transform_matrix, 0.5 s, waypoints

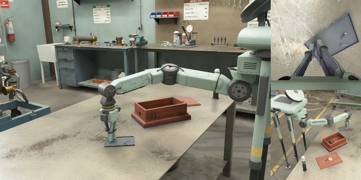R 741 402 783, -1 -1 -100, -100 -2 1, 6. Base. Camera -55 1309 1359, 55 -79 -27, -82 -57 -3
matrix: 0.018 -1.000 -0.006 0.741 -1.000 -0.018 -0.012 0.402 0.011 0.007 -1.000 0.783; gripper: 0.006
base: 0.000 0.000 0.000

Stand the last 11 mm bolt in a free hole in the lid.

matrix: 0.560 -0.828 -0.006 0.746 -0.828 -0.560 -0.009 0.360 0.004 0.010 -1.000 0.803; gripper: 0.005
